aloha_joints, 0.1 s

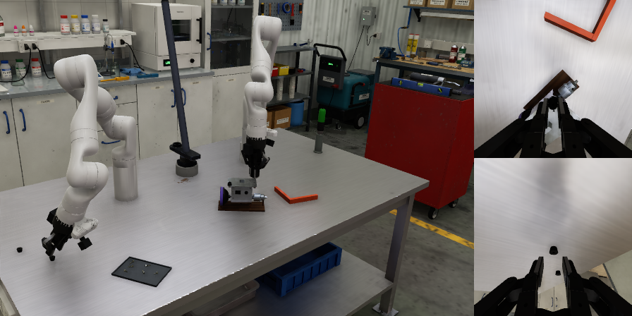R joints -46 51 -16 90 42 66 32, 344 -702 53, -45 -21 -87, 42 -91 0, 30. L joints 33 30 -10 100 7 50 39, 403 41 140, 0 0 -100, 100 9 0, 14. Camera 1560 -1043 804, -71 61 -36, 64 77 4
[0.575, 0.529, -0.178, 1.750, 0.117, 0.872, 0.677, 0.17, -0.800, 0.889, -0.286, 1.567, 0.739, 1.145, 0.554, 0.35]

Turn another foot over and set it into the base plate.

[0.572, 0.528, -0.179, 1.758, 0.116, 0.860, 0.678, 0.00, -0.803, 0.893, -0.283, 1.568, 0.742, 1.139, 0.555, 0.35]
